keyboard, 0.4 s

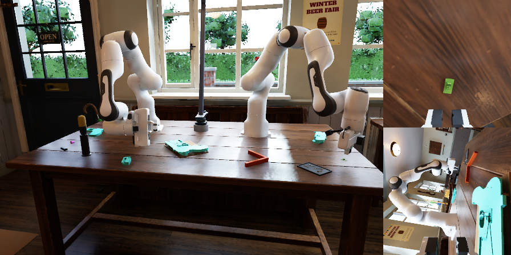R -200 342 1334, 98 -3 -22, -1 98 -19, 19. L 701 425 1141, -2 100 4, 74 -1 67, 10. Camera 474, -1 25 97, 100 2 0

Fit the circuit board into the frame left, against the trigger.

L> a1 k1 e8
